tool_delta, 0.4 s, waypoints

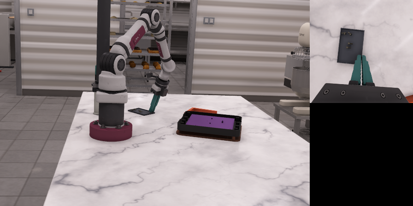R 10 481 1966, -27 94 23, 67 1 74, 3. Camera 498, 1 22 97, 100 -5 0

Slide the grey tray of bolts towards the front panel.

R499500499500500500515
